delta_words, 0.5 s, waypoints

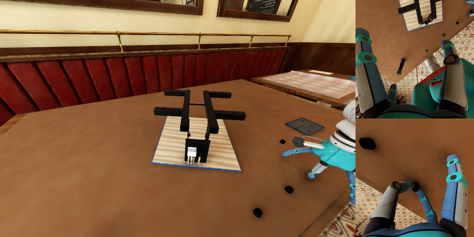R 421 347 208, 1 100 0, 91 0 41, 11, tips 0 -11 124, 81 0 119, 0 14 123, -81 0 119. L -54 -125 186, 0 100 0, 91 0 41, 126, tips 0 73 123, 96 0 108, 0 -73 123, -96 0 108. Base. Head -24 34. Camera 1124, 0 56 83, 100 0 0

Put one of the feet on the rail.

R left 103 up 153 away 63 tipaway 0 close 11t500505497i500500500m500491496r500500500 L right 0t500500500i500500500r500500500
